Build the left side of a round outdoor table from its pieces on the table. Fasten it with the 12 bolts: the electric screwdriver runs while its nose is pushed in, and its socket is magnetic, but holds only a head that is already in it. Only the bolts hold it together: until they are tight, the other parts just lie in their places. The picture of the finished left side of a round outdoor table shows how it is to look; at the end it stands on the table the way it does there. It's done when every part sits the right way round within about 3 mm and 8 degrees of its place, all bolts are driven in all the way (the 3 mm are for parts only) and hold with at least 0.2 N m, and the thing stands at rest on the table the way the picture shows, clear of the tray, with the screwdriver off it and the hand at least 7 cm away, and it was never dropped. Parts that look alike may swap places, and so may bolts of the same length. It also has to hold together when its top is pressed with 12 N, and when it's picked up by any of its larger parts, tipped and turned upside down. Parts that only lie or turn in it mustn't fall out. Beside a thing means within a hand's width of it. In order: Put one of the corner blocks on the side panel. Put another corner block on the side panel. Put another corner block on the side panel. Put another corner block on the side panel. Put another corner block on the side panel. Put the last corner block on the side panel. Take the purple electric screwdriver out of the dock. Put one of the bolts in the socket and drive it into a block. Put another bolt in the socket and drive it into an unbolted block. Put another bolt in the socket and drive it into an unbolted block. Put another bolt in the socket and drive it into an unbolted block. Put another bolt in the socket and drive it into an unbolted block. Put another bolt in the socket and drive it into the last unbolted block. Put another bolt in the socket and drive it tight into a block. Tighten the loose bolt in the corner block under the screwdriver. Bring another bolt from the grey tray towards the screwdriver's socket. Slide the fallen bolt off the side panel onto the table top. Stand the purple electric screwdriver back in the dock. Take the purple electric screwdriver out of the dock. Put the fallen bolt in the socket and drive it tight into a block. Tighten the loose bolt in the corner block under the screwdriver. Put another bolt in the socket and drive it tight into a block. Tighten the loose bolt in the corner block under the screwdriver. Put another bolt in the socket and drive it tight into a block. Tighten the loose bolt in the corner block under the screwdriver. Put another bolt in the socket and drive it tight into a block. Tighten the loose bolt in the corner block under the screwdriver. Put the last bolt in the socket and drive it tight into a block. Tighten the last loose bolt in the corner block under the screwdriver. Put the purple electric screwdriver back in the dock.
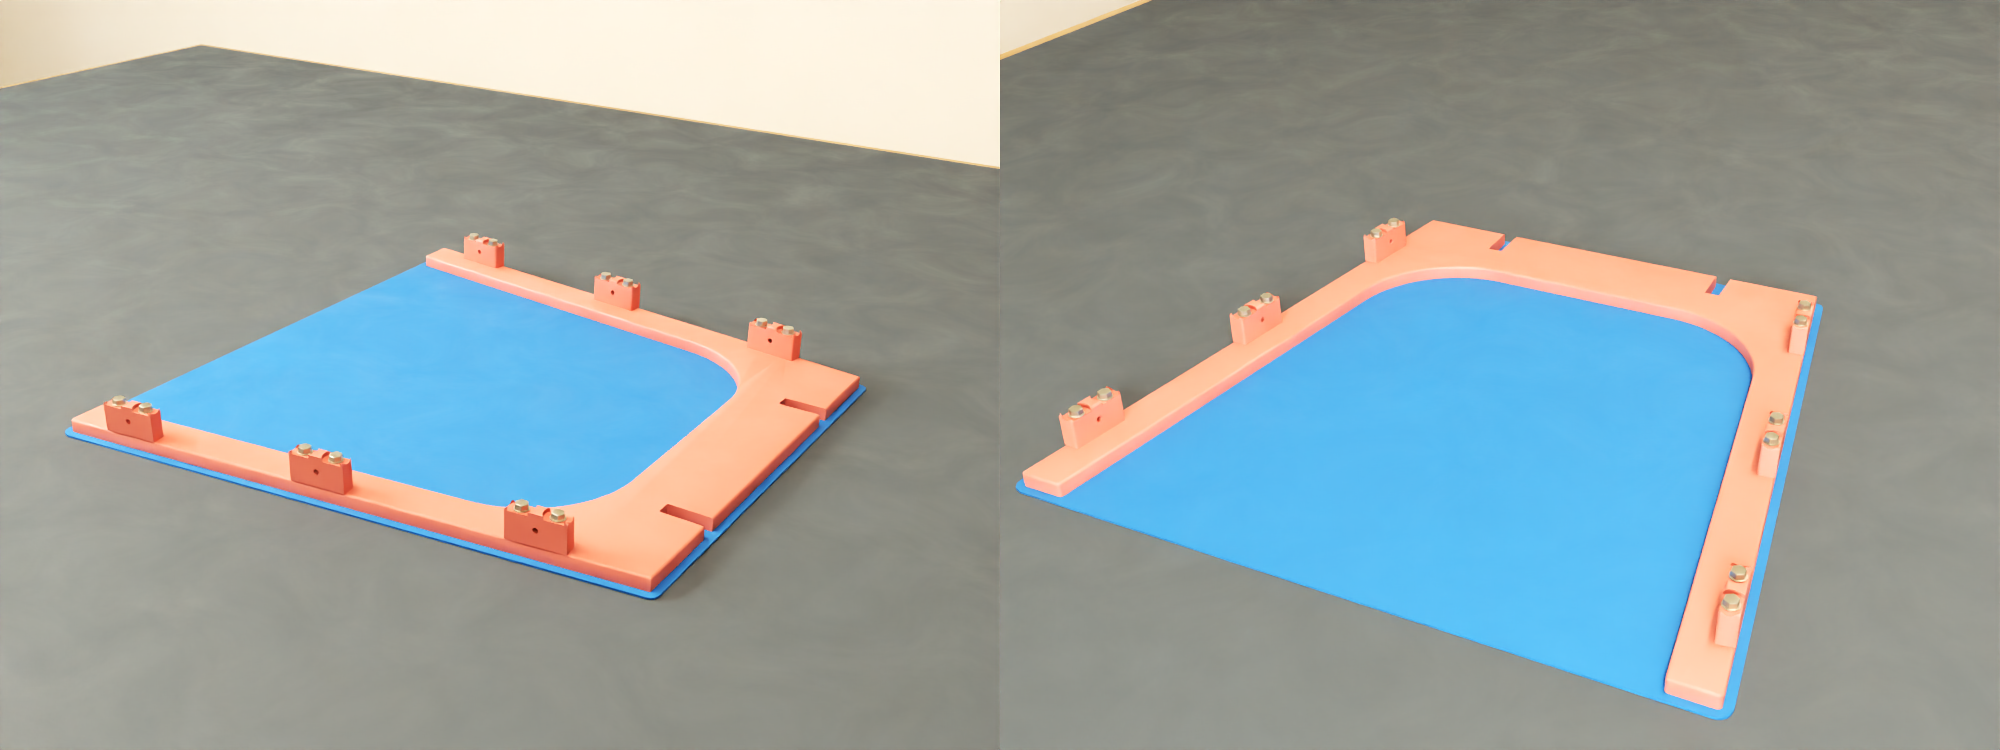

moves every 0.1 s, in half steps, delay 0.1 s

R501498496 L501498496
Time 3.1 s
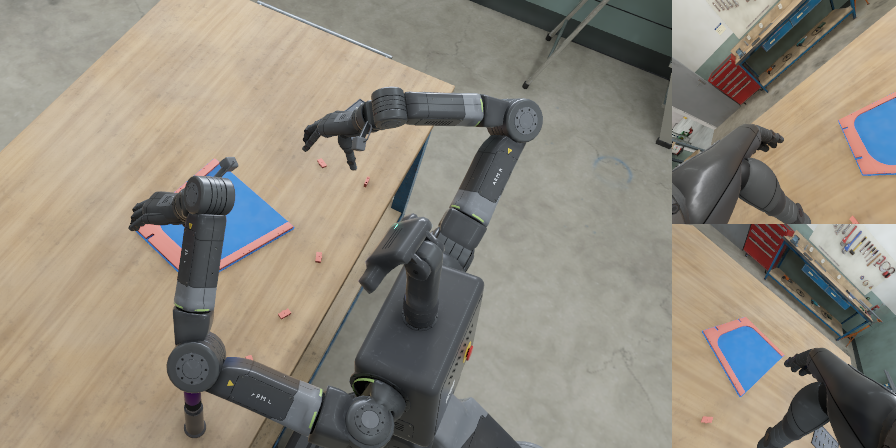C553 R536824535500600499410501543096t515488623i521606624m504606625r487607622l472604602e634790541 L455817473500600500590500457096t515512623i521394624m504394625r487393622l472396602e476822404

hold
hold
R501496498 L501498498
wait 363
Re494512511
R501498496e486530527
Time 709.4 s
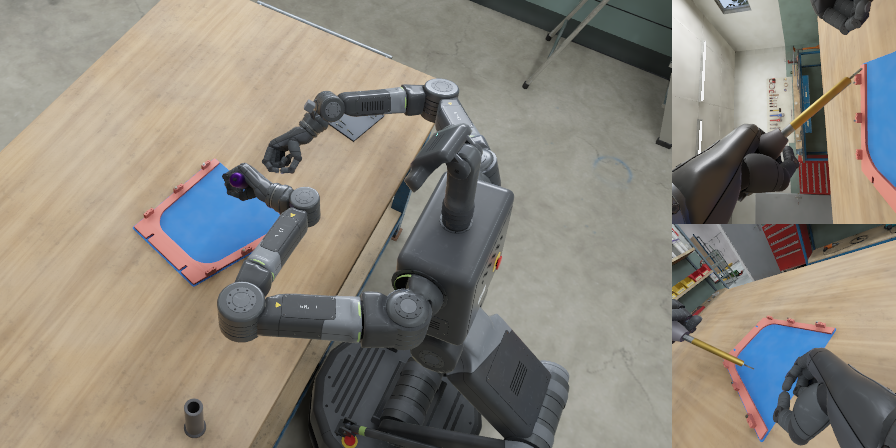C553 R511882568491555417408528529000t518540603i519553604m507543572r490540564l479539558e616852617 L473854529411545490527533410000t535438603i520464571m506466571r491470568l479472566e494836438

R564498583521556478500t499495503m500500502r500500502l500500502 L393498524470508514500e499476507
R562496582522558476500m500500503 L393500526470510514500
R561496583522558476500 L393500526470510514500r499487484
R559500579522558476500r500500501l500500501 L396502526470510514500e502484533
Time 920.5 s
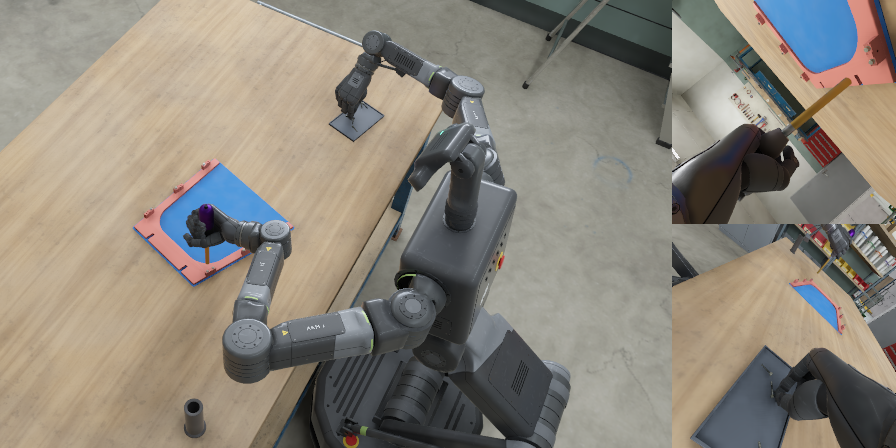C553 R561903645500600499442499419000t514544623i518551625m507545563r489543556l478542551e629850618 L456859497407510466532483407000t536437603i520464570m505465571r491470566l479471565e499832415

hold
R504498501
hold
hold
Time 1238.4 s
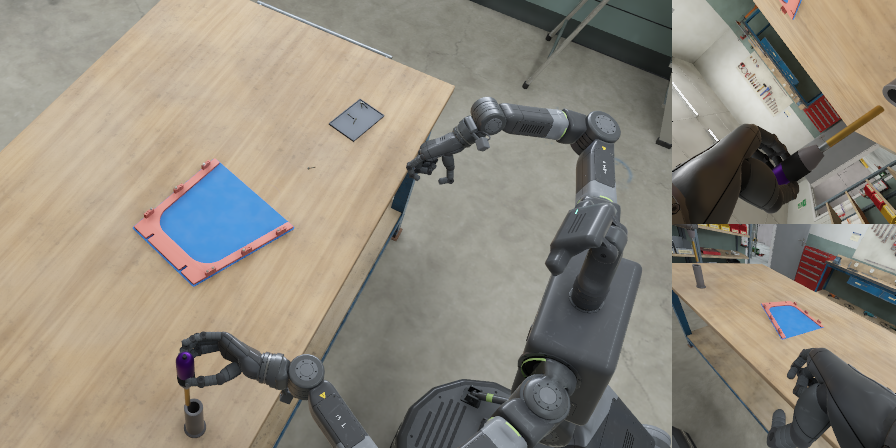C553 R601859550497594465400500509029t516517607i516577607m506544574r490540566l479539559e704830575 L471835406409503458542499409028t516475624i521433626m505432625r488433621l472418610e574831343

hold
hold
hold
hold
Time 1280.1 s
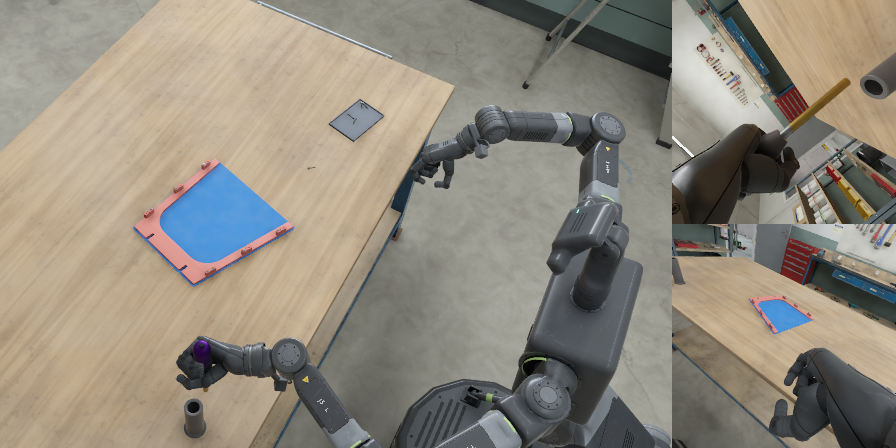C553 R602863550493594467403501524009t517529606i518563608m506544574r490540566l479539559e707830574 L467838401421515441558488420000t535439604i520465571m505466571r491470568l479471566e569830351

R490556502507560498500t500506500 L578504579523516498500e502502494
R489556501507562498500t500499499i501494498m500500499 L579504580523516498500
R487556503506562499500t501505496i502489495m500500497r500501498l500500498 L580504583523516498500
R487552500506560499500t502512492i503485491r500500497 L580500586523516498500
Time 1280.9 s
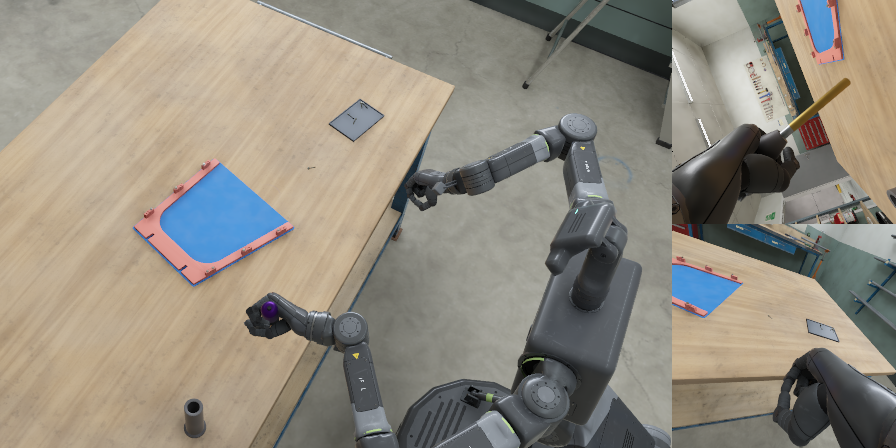C553 R597885553477596487447499585000t518538603i520550604m506544571r490540563l479539557e691836576 L496842434411529466539512409000t535439604i520465571m505466571r491470568l479471566e568833352

R496514502503518500500t500499502r500500501 L576506580523518498500r499490482
R499508502503510500500 L576504580523518498500e481514539
R500506500501506498500 L578504582521516499500
L577502583520516498500
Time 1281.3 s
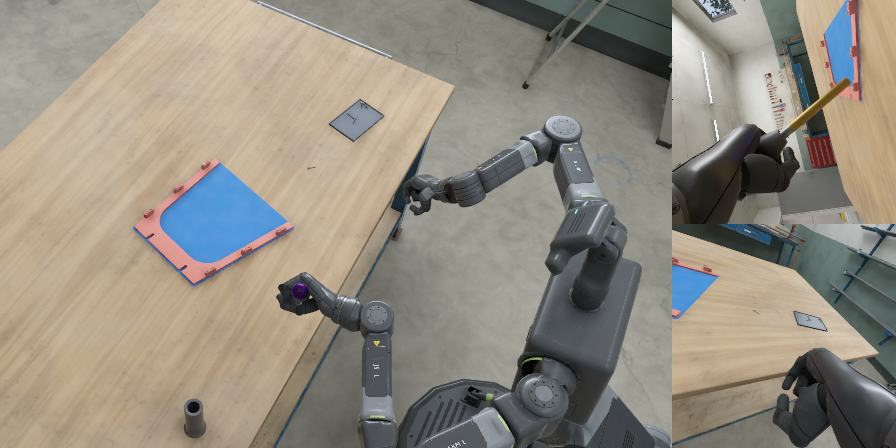C553 R596889553476597492460497591000t518536606i518558607m507544574r490540566l479539559e684839576 L511844451408534482528526407000t535439604i520465571m505466571r491470568l479471566e564837359

R500500500500502500500 L576504580521516496500e482520557
R503498500 L575506579523518498500
L568506568520516498500
L559506561517514498500
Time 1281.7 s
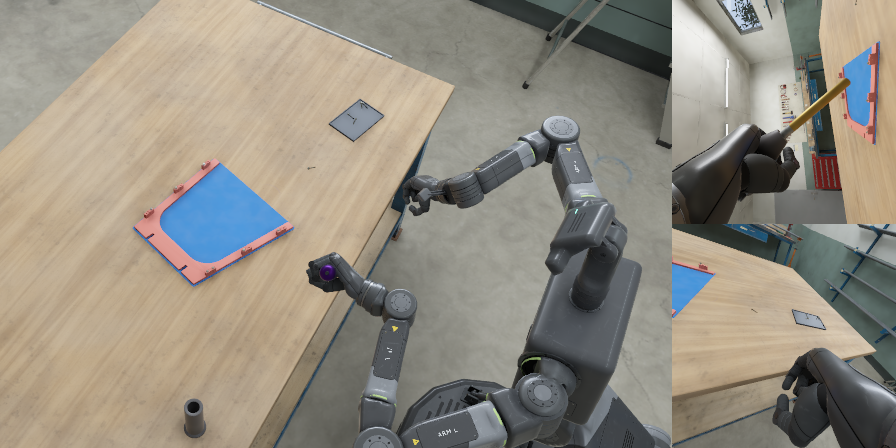C553 R596889554477597493461497592000t518536606i518558607m507544574r490540566l479539559e684839576 L524845466407536495519537409000t535439604i520465571m505466571r491470568l479471566e560841370

L546500545511510499500e491514542
L536500535508508499500
L526498521506506499500
L517500514504504498500
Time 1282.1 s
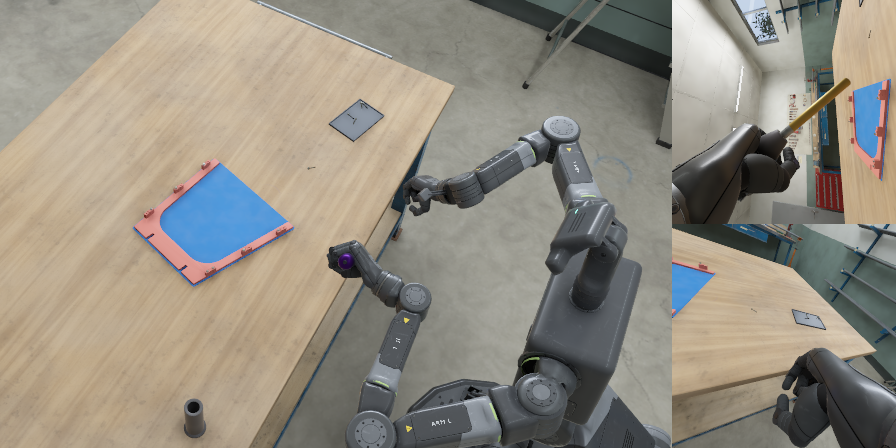C553 R596889554477597493461497592000t518536606i518558607m507544574r490540566l479539559e684839576 L536846479407536508511547412000t535439604i519465571m505466571r491470568l479471566e559845379

L508498506
L504498501
hold
L504496498
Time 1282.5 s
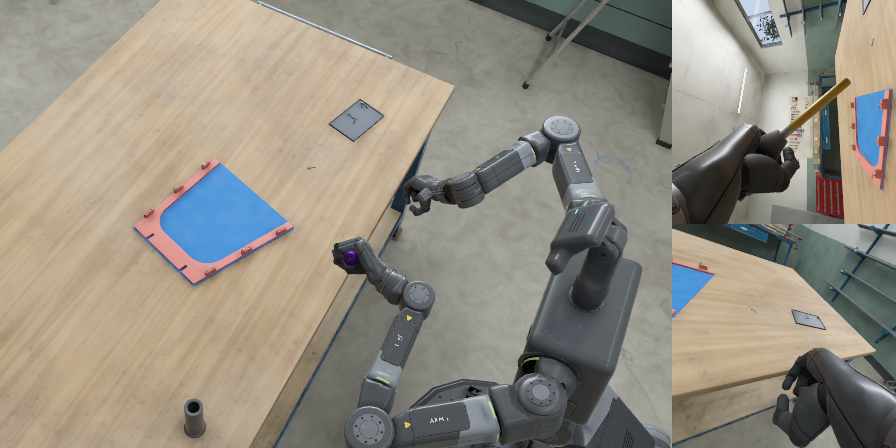C553 R596889554477597493461497592000t518536606i518558607m507544574r490540566l479539559e684839576 L538846481407536510510548413000t535439604i519465571m505466571r491470568l479471566e558846381

hold
Li501491487
L501496498
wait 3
Lm500492483
B505499500
B515498500
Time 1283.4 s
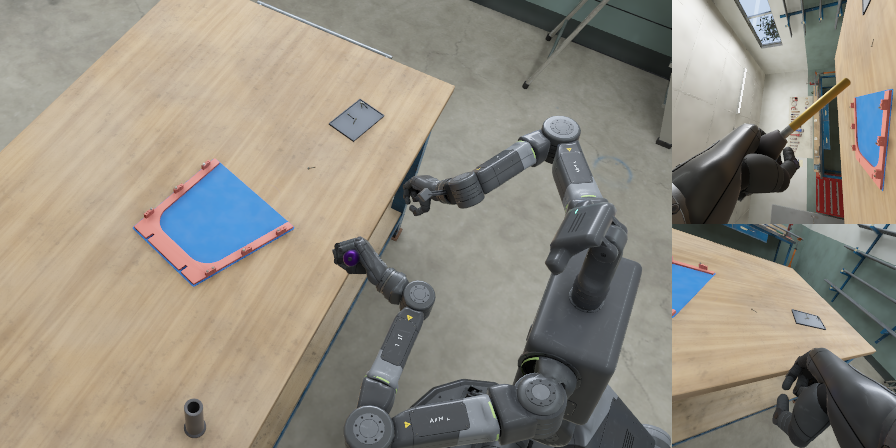C553 R596889554477597493461497592000t518536606i518558607m507544574r490540566l479539559e684839576 L538846481407536510510548413000t535439604i520465571m505466571r491470568l479471566e558846381

B525496500
B535494500
B543493500
B550492500
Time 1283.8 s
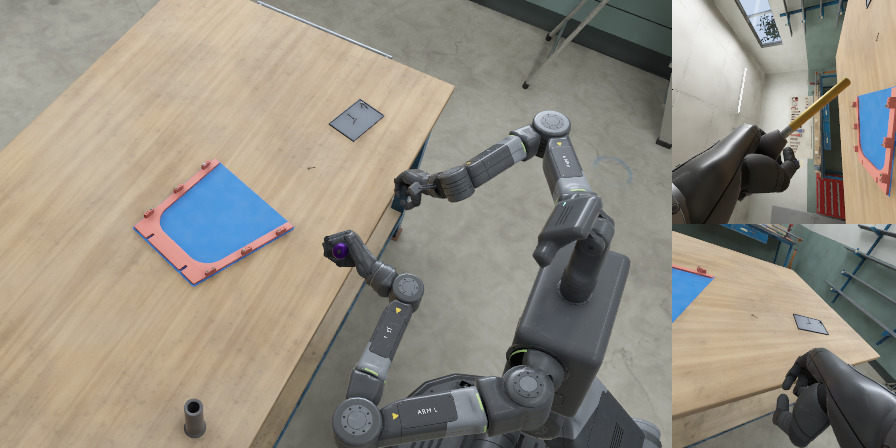C553 R588889559476597493461497592000t518536606i518558607m507544574r490540566l479539559e675839582 L530846487407536510510548413000t535439604i520465571m506466571r491470568l479471566e550846387

B555491500
B559490500
Li500491487 B560490500
B559490501
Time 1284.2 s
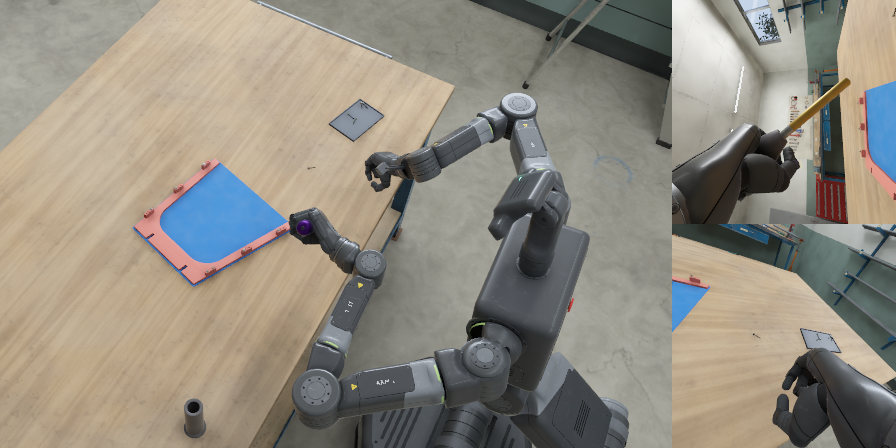C553 R568889573477597493461497592000t518536606i518558607m507544574r490540566l479539559e656839596 L510846501407536510510548413000t535439604i520465571m506466571r491470568l479471566e531846401

B557490501
B554491500
B549492500
Lm499492484 B541493500
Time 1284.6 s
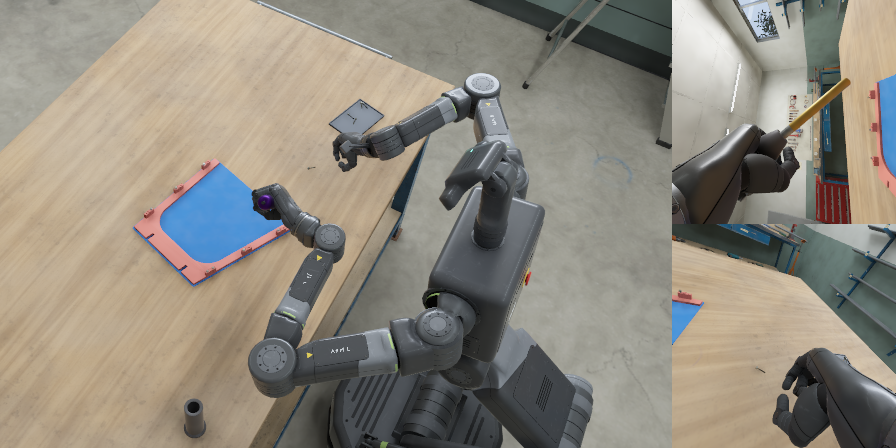C553 R549889587477597493461497592000t518536606i518558607m507544574r490540566l479539559e635839610 L492846514407537510510548413000t535439604i519465571m506466571r491470568l479471566e510846415

B533494500
B523496500
Lr500490481 B513498500
hold
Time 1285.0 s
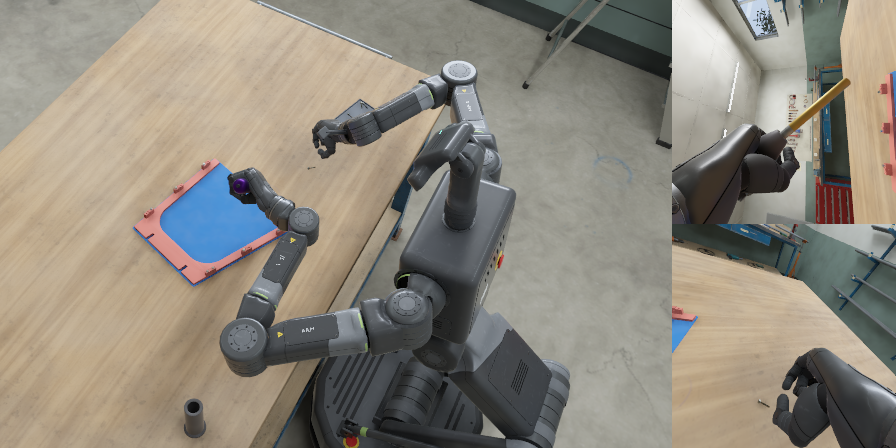C553 R535890597477597493461498592000t518536606i518558607m507544574r490540566l479539559e623839619 L477847525407537510510548413000t535439604i519465571m505466571r491470568l479471566e498846424

hold
hold
hold
hold
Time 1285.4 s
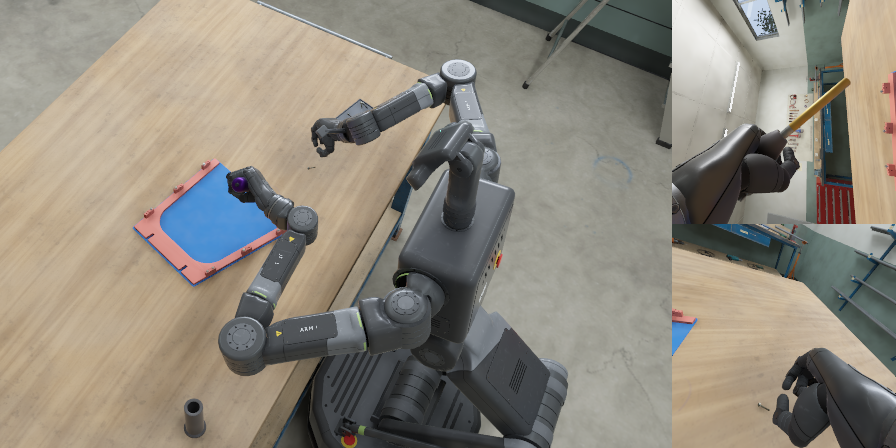C553 R534889597476597493461497592000t518536606i518558607m507544574r490540566l479539559e622839620 L477846525407536510510548413000t535439604i519465571m505466571r491470568l479471566e497846425

Lm500492484l500490480
Lr499490481
hold
hold
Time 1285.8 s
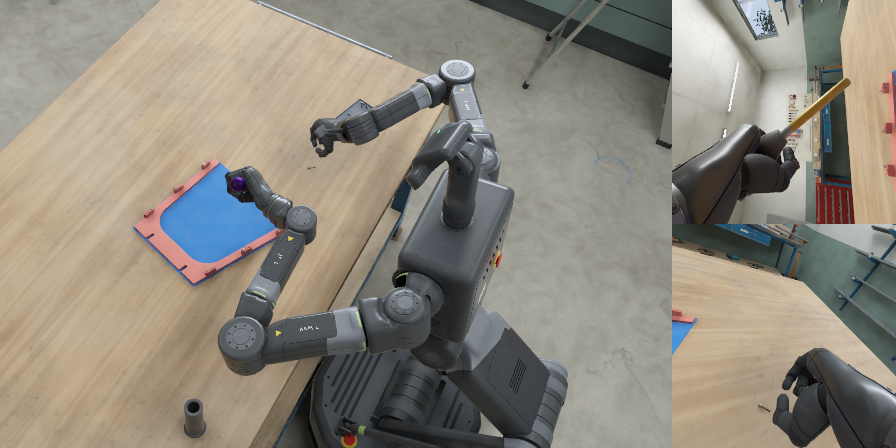C553 R534889598477597493461497592000t518536606i518558607m507544574r490540566l479539559e622839620 L476846525407537510510548413000t535439604i519465571m505466571r491470568l479471566e497846425

Li501491487
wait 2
Ll499490480
R503502497
R504512498
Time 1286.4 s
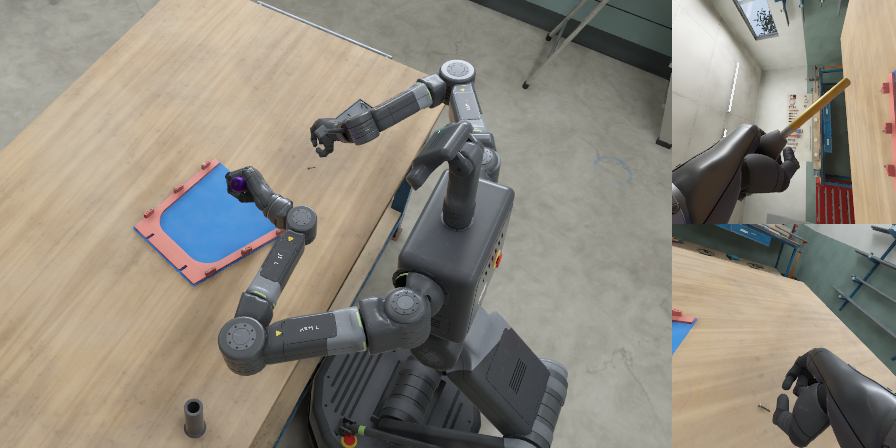C553 R534889598477597493461497592000t518536606i518558607m507544574r490540566l479539559e622839620 L476846525407536510510548413000t535439604i520465571m505466571r491470568l479471566e497846425

R504524498
R504534498
R503538497
R503532497
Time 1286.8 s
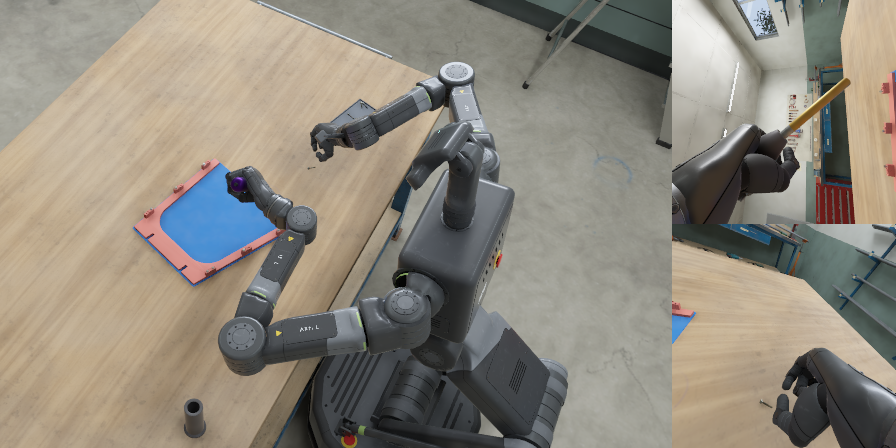C553 R535895598477597493461497592000t518536606i518558607m507544574r490540566l479539559e622841620 L476846525407536510510548413000t535439604i520465571m505466571r491470568l479471566e497846425

R501520498
R503510500 Ll499490481
R503504500
R503502500
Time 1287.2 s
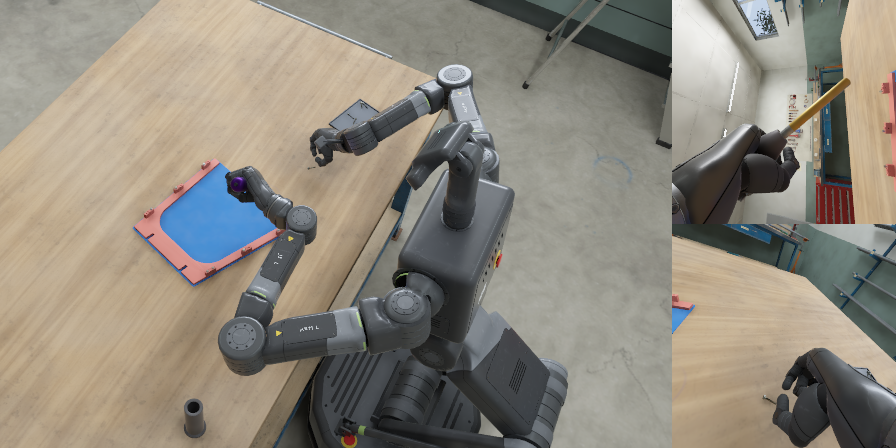C553 R535899598477597493461497592000t518536606i518558607m507544574r490540566l479539559e622843619 L476846525407536510510548413000t535439604i520465571m505466571r491470568l479471566e497846425

R501500498
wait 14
R503498497
R499504494
R495510493 Li500491486
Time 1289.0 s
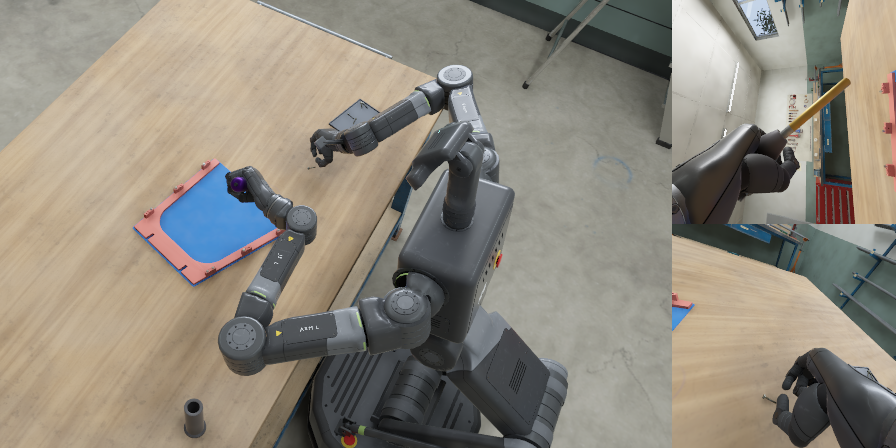C553 R535900598477597493461497592000t518536606i518558607m507544574r490540566l479539559e622843619 L476846525407536510510548413000t535439604i520465571m505466571r491470568l479471566e497846425

R492516491500502500500 Lr499490482
R495518491
R498516490
R498510493
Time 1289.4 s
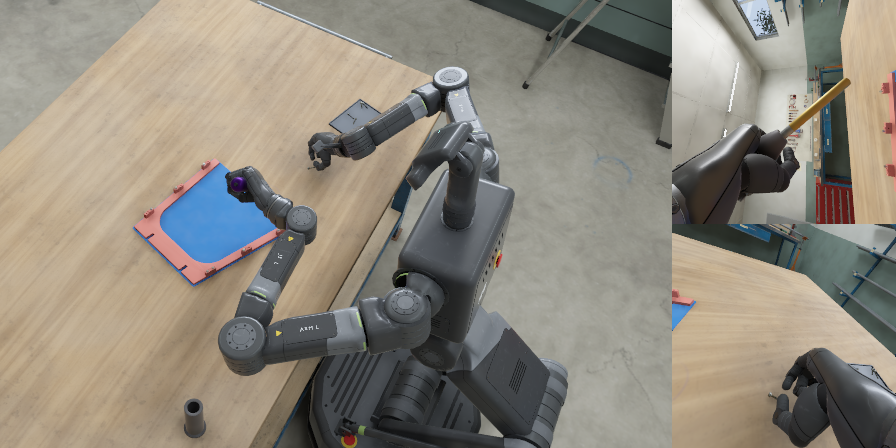C553 R533903596477597493462497592000t518536606i518558607m507544574r490540566l479539559e620845619 L476846525407537510510548413000t535439604i519465571m505466571r491470568l479471566e497846425

R498504496 Ll500490481
hold
R500504497
R501508498
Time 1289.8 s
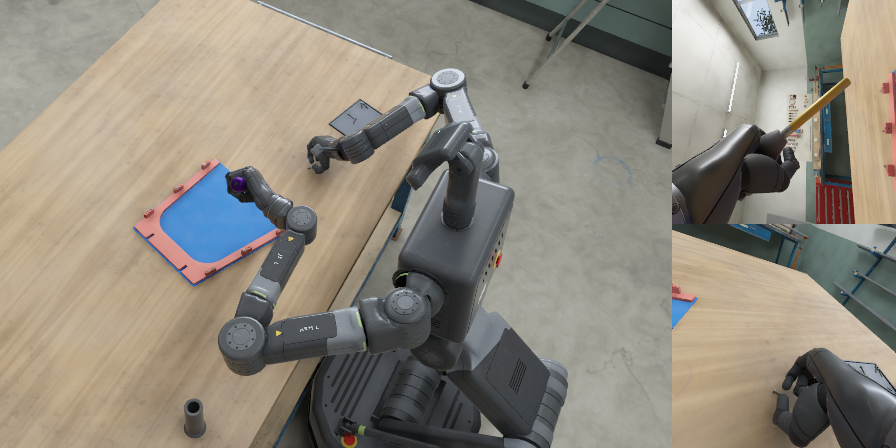C553 R533905596477597493462497592000t518536606i518558607m507544574r490540566l479539559e619846619 L476846525407536510510548413000t535439604i519465571m505466571r491470568l479471566e497846425

R501510498
R501510498
R500510497
R500510497 Li501491487l499490481
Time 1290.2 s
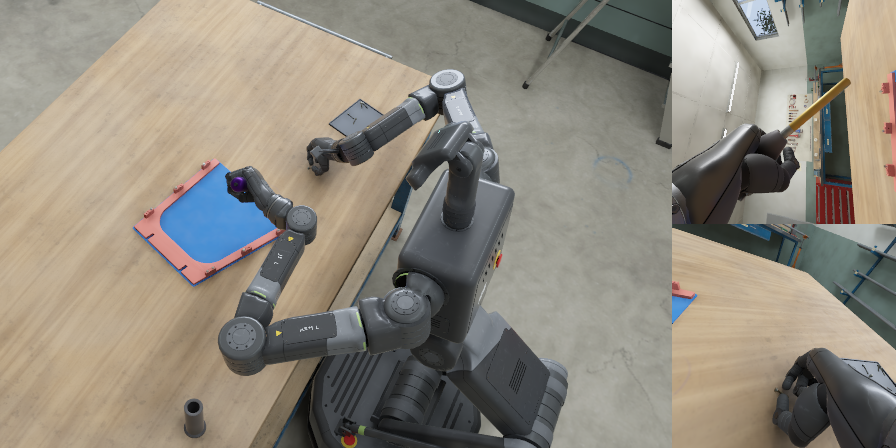C553 R533907596477597493462497592000t518536606i518558607m507544574r490540566l479539559e619847619 L476846525407536510510548413000t535439604i519465571m505466571r491470568l479471566e497846425

R500510497e494500501
R501510498
R501512498
R501516498t500500501i500499500
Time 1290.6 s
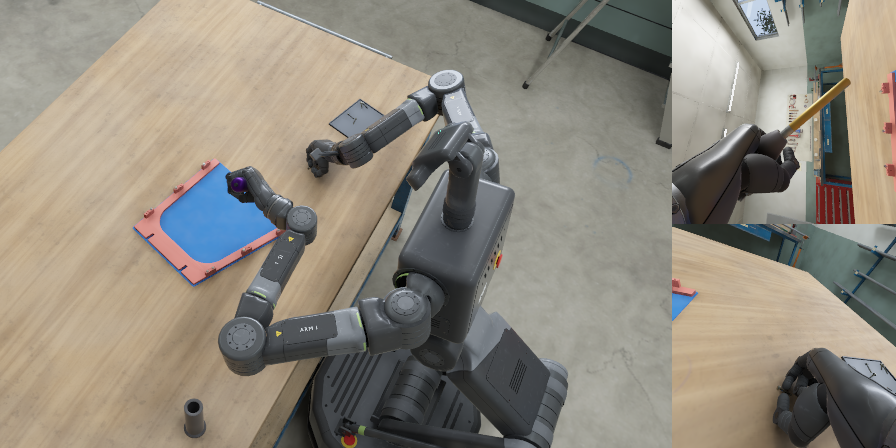C553 R533908595476597493462497592000t518537605i518558607m507544574r490540566l479539559e618847619 L476846525407536510510548413000t535439604i520465571m505466571r491470568l479471566e497846425

Rt500502500i500498499
Rt501505499i501495498m500500497r500500497l500500498
R503514500t501508498i501493497
Rt501509497i502492496m500500497r500500497l501500497
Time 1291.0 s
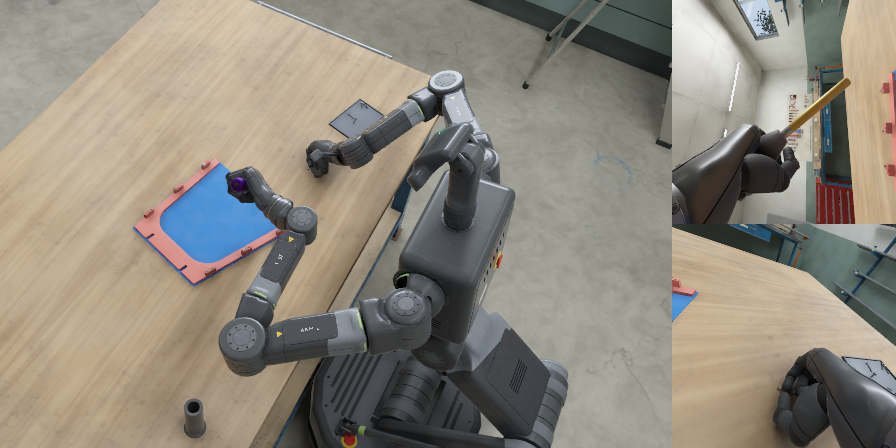C553 R533909595476597493462497592000t518538603i519556606m507544573r490540565l479539559e618847618 L476846525407536510510548413000t535439604i520465571m505466571r491470568l479471566e497846425

Rt501509497i502492497m500500497r500500497l501501497
Rt501510496i502491496m500500497
Rt501512494i501488494m500500497r500500497l500500498
Ri498488493m500500497r500500497l500500498
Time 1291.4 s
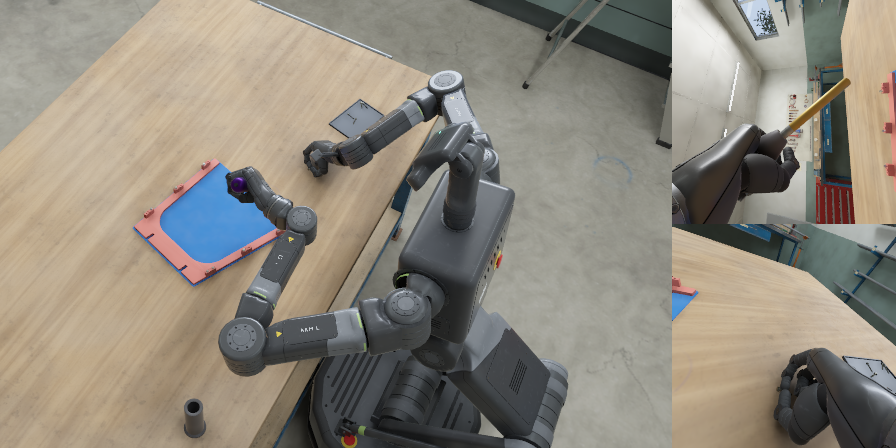C553 R533909595476597493462497592000t518541603i523554605m507544569r490540561l480540555e618847618 L476846525407536510510548413000t535439604i520465571m505466571r491470568l479471566e497846425

Rt502514493i498487492m500500497l500500498
Rm500500497r500501497l500501498
Rm500500497l500501498
Rm500501498
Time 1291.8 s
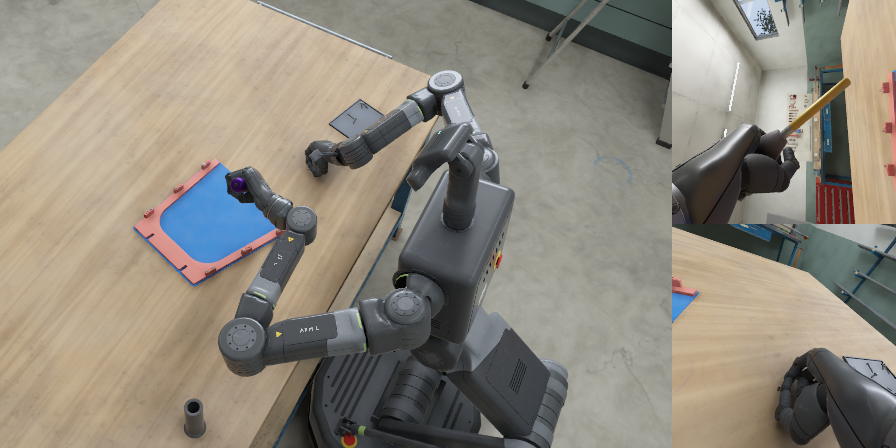C553 R532909595476597493462497592000t517541603i520554605m507544566r490541558l479540553e618847618 L476846525407536510510548413000t535439604i520465571m505466571r491470568l479471566e497846425

Rm500501498r500501499l500501499
hold
Rr500501499
Rr499501499
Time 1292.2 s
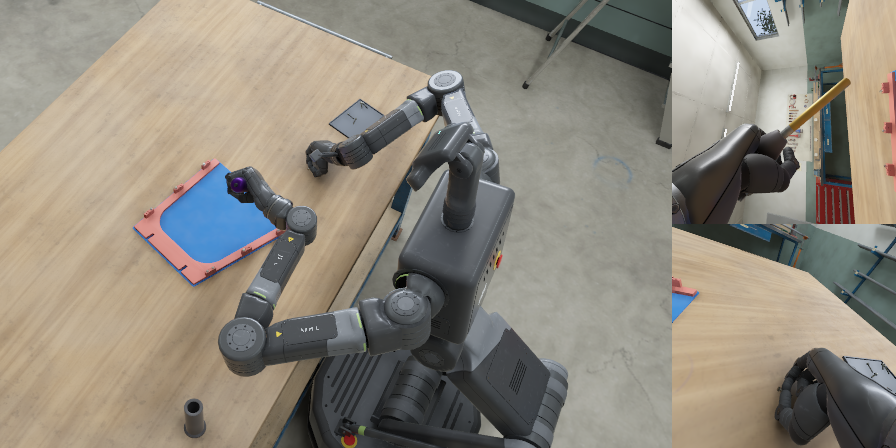C553 R532909595476597493462497592000t517541603i519554605m507545563r490542557l479541551e618847618 L476846525407536510510548413000t535439604i520465571m505466571r491470568l479471566e497846425

Lr499490481
hold
Li500491487
hold
Rt503511495i502490495
R504504501t501504498i501496498
R504496501t500499500i500501500
R504496501t500498500
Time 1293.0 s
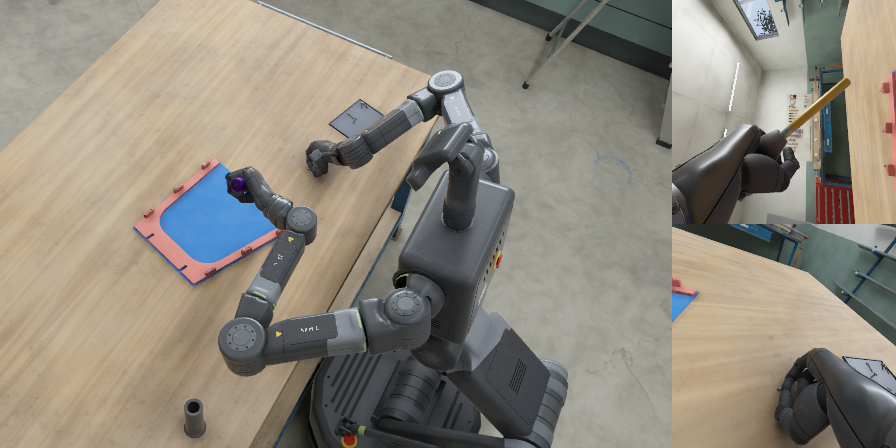C553 R532909595476597493462497592000t518541604i519554606m507545563r489542556l479541551e618847618 L476846525407536510510548413000t535439604i519465571m505466571r491470568l479471566e497846425

Ri499502500
hold
Rt500497501i500504501m500499505r500498503l500499503
Rt499496502i499504502m500499506r500498506
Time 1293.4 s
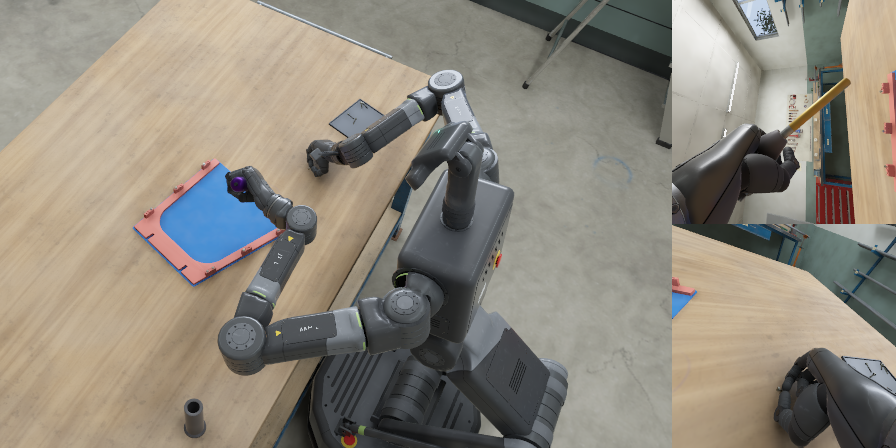C553 R533909596477597493462497592000t518539604i519555606m507545563r489542556l479541551e618847619 L476846525407536510510548413000t535439604i519465571m505466571r491470568l479471566e497846425

Rt500495502i499504501m500501507r501498506l501497504
Ri499502501m500500506r500500503l500499505 Li501491487
Rt500497502r500500502l500499504
Rt500497502r500500502
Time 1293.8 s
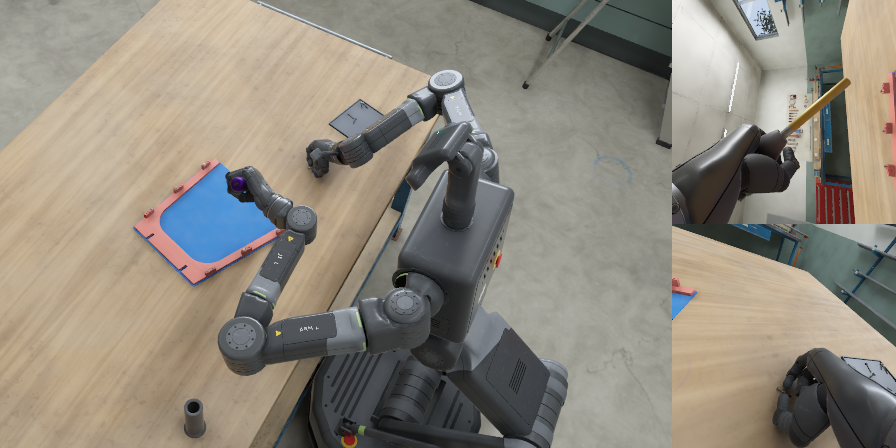C553 R533909596477597493462497592002t518535605i518560607m507544570r490540562l479539556e618847619 L476846525407536510510548413000t535439604i519465571m505466571r491470568l479471566e497846425

hold
Rt500497502r500500502
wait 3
R501498498
R501488498
R503476500t499500501i500498500m499500502r500500501l501500501
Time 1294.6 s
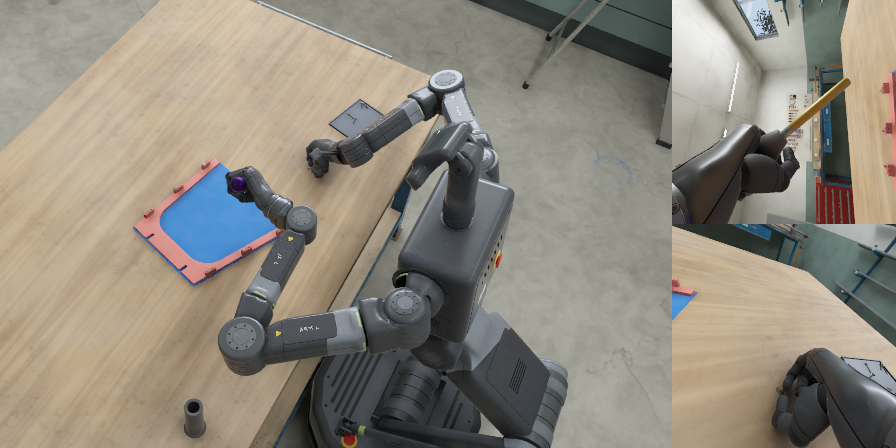C553 R533908596477597493462498592003t518534606i518560607m507544572r490540565l478539558e618847619 L476846525407536510510548413000t535439604i520465571m505466571r491470568l479471566e497846425

R507464501t500502499i500498499
R513460503t501507496i501494497m500500499r500500499l500501499
R512468504t502511494i502491495m500500497r500500497l500500497
R510478503t501511494i502491495l501500497
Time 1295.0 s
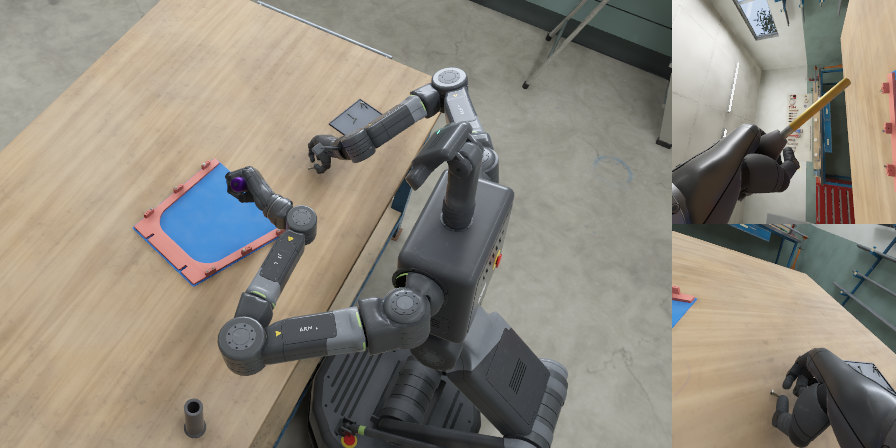C553 R534903596477597493462497592001t518535606i518558607m506543573r490540565l479539559e620845619 L476846525407536510510548413000t535439604i520465571m505466571r491470568l479471566e497846425

R506488502t501507498i501494498m500500497r500500497l501501498
R504492501t499495504i499505504m500500502r500500502l500500502 Lm500492484
Rr500500502l500500502
Ri499505503m500499503
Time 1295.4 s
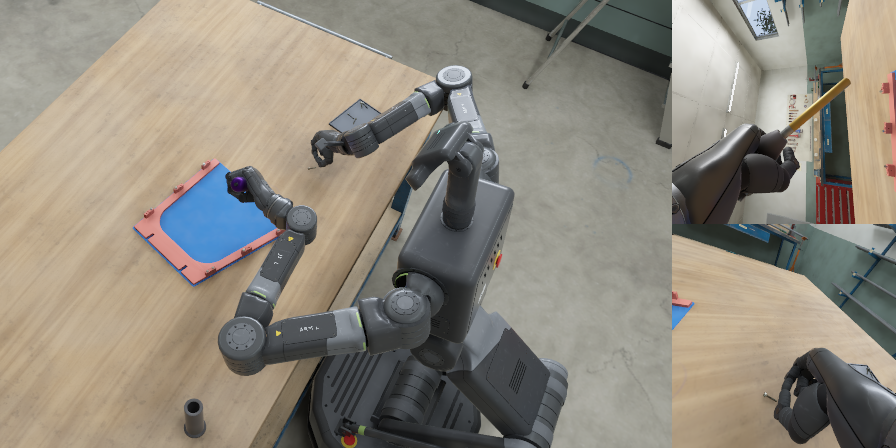C553 R535900597477597493462497592000t518541604i520553605m506543570r490540562l479540556e622843619 L476846525407536510510548413000t535439604i520465571m505466571r491470568l479471566e497846425

R501496498m500500502r500500502l500500502 Ll499490482
Rt500499500
Rm500501501
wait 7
Lr500490482
hold
hold
Ll500489482
hold
Lr499490482
hold
hold
hold
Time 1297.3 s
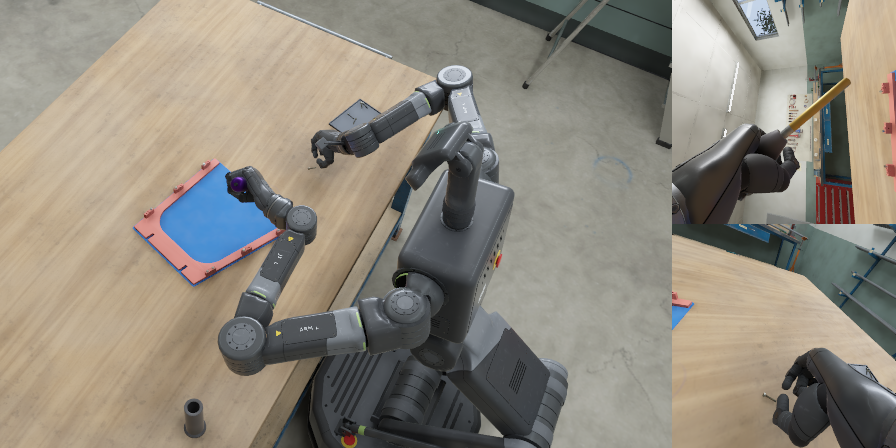C553 R536900597477597493462497592000t518536606i519558608m506544574r490540566l479539560e622843619 L476846525407536510510548413000t535439604i519465571m505466571r491470568l479471566e497846425

Ll499490482
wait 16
Lm499492484r499490481
hold
hold
Ll499490482
hold
hold
hold
Lm500492484
hold
hold
hold
hold
hold
hold
hold
hold
hold
Li500490488
hold
hold
Lr499490482
hold
Li501491487
hold
hold
hold
R500500497 Ll500489482
R497508495
R492514494
R491518492
